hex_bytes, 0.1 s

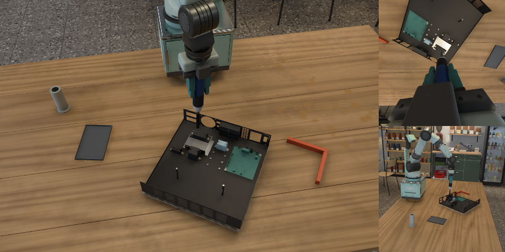R 11 635 666, 0 100 -2, -95 -1 -32, 32. Camera 892, -2 76 64, 100 2 0

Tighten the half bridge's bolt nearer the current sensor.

7E38348027F07FF9B4C2C
